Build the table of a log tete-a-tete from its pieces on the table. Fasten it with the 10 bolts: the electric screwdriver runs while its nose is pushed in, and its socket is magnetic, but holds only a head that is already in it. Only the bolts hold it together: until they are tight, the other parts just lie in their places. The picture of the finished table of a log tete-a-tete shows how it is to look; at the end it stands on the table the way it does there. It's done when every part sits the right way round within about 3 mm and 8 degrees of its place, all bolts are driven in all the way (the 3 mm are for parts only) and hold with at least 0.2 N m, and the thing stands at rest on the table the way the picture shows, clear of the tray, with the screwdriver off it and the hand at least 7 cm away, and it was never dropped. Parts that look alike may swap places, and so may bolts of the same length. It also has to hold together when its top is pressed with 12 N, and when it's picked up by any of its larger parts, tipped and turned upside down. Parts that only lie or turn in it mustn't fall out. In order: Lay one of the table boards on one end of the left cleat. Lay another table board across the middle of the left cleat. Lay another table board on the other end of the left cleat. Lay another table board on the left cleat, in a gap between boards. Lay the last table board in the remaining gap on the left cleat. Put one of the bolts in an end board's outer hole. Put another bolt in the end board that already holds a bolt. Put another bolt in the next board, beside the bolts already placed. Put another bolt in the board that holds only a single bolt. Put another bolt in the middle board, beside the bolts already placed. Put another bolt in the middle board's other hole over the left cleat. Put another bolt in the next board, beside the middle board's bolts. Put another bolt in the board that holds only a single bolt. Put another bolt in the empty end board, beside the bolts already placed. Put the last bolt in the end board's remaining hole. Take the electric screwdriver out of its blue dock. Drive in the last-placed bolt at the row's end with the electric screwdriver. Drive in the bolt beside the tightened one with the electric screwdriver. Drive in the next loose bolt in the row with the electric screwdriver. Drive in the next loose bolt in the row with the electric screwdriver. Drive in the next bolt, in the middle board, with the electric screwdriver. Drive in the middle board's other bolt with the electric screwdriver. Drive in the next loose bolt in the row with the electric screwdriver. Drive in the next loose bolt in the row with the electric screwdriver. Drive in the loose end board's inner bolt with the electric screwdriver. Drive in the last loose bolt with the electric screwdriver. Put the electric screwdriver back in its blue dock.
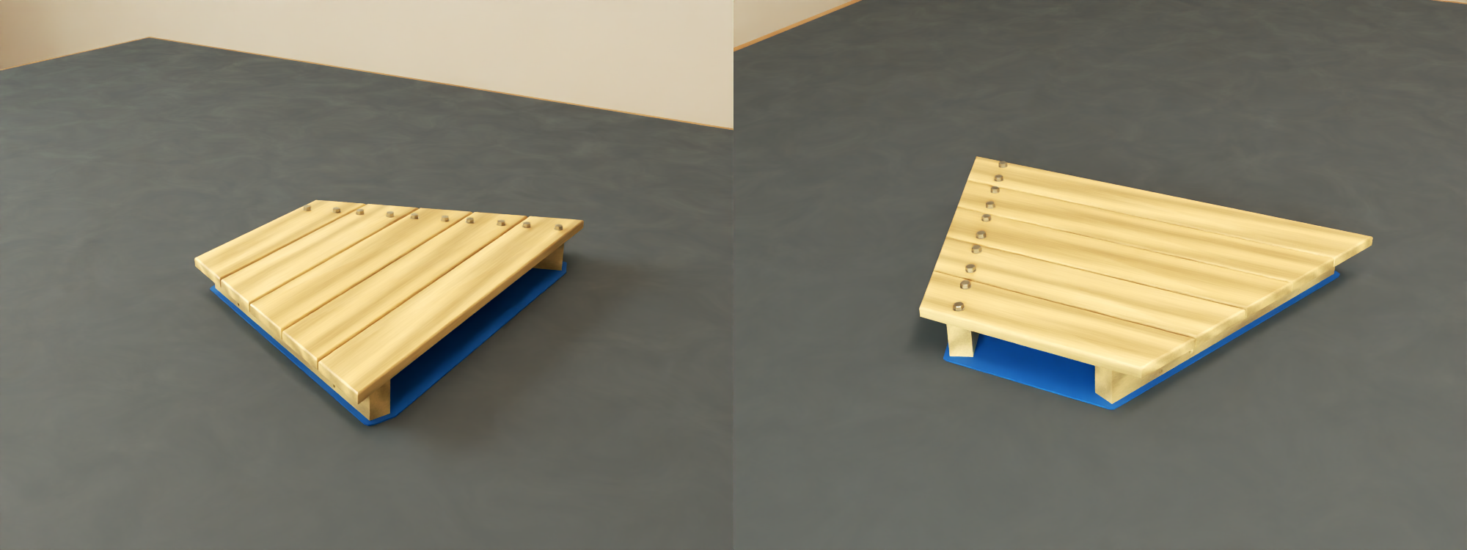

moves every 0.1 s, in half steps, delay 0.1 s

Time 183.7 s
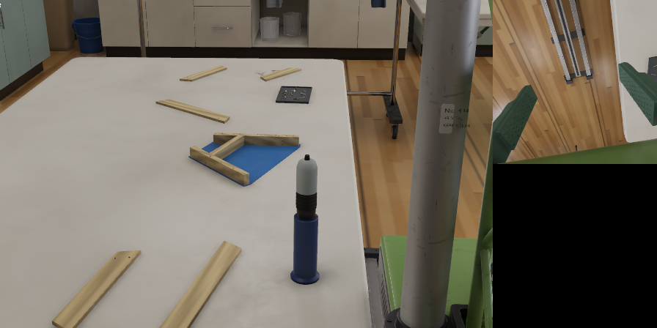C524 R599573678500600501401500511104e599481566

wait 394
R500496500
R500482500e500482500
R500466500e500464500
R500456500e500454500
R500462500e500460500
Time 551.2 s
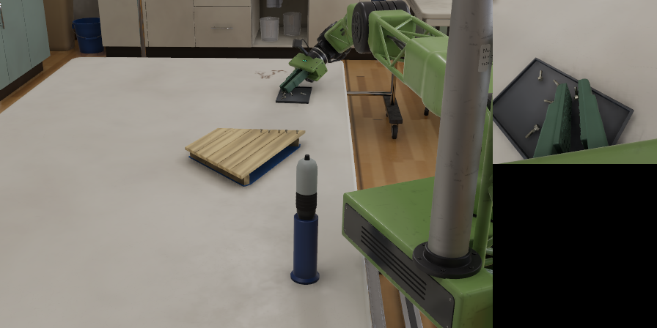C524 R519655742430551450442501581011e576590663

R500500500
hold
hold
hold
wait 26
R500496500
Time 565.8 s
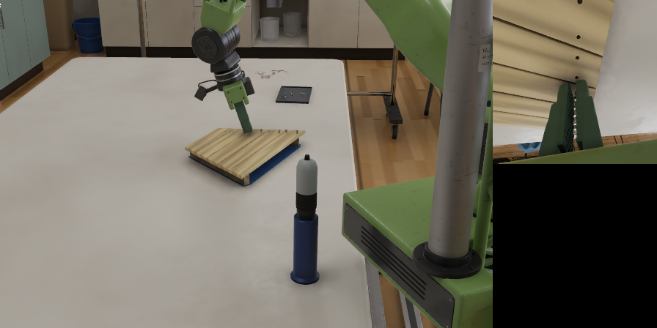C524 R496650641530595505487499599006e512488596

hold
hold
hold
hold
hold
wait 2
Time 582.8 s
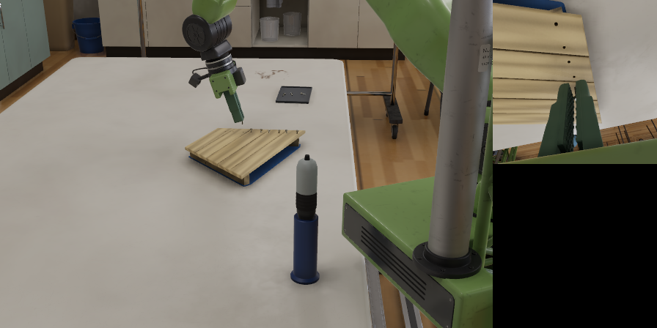C524 R492644642531595498513498599006e512487595

R502520500
R502524500
R500520500
R500512500
R500508500
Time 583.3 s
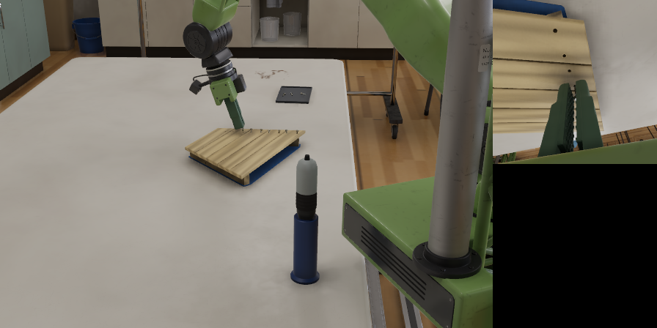C524 R492649642531595498513498599006e511489597

hold
R500502498
hold
R500500500
R500500502
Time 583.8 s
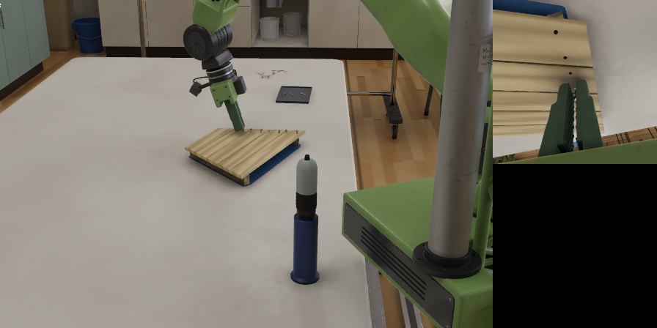C524 R492650641531595498513498599006e510490597

hold
R500500502
R498500502
hold
R498502500
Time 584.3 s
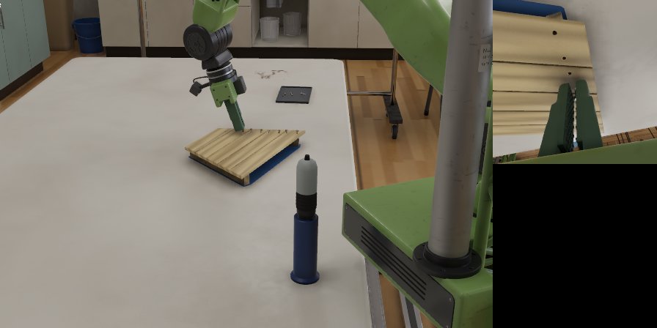C524 R492650642531595497513499599006e510490598

R498502500500500502500
hold
hold
hold
hold
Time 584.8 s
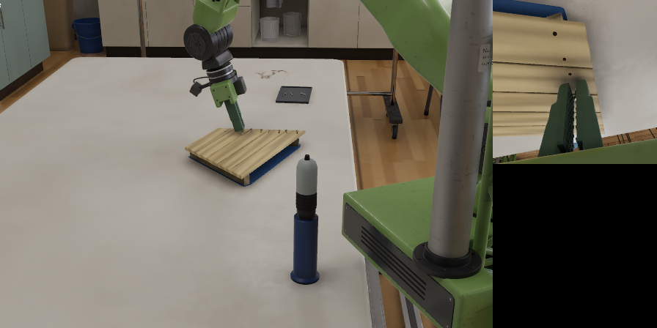C524 R492650642530595497513499599006e510490598

hold
hold
hold
hold
hold
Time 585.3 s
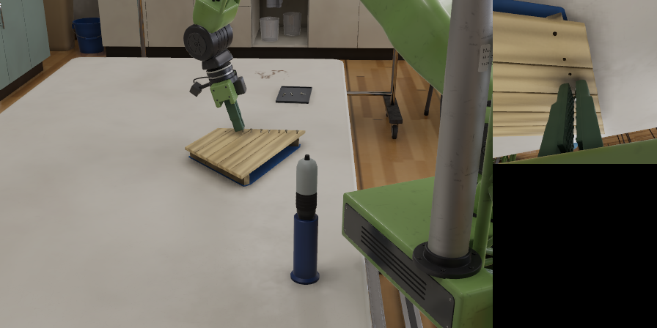C524 R492650642530595497513499599006e510490598

hold
hold
hold
hold
hold
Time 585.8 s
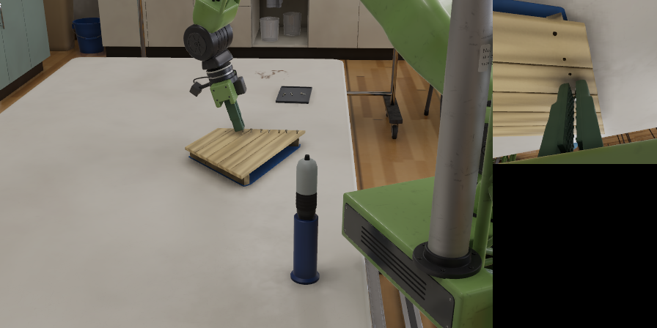C524 R492650642530595497513499599006e510490598

hold
hold
hold
hold
hold
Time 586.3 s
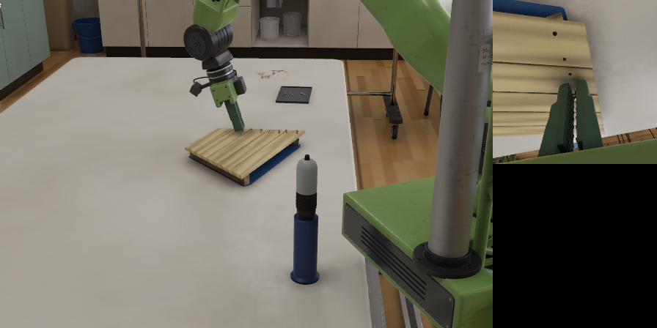C524 R492650642530595497513499599006e510490598

hold
hold
hold
hold
hold
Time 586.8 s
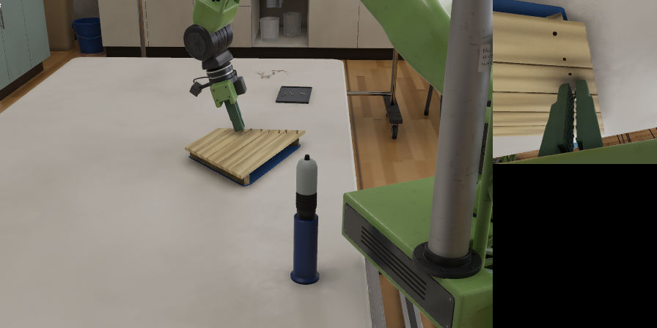C524 R492650642530595497513499599006e510490598

hold
hold
hold
hold
hold
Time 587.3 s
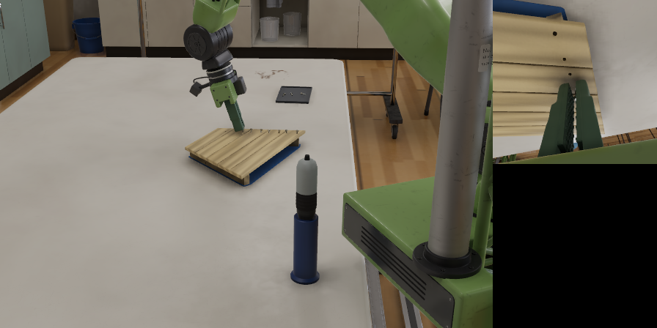C524 R492650642530595497513499599006e510490598

R498500500500500500515
R498500500500500500505
hold
hold
hold
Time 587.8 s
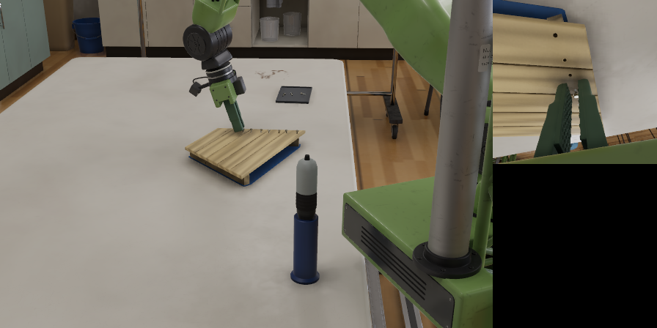C524 R491650642530595497513499599011e510490598

R502494500
R504488501
R509478506500502502500
R517474513500504502523
R530472523501506504500
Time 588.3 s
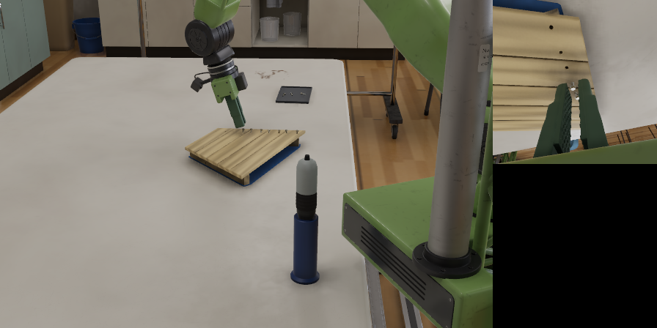C524 R493647643529596497514499599011e512488597

R540478533501508508500
R550484542502512510500
R557494547500514510500
R557502549500514510500
R557506549502512510500
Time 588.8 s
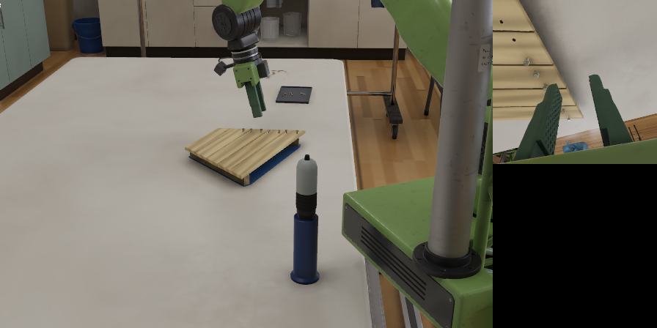C524 R507643654521598495525500597034e527484604

R552508544501510508500
R545510537501510508500
R533510527501508506500
R521506515
R509504506500502502500
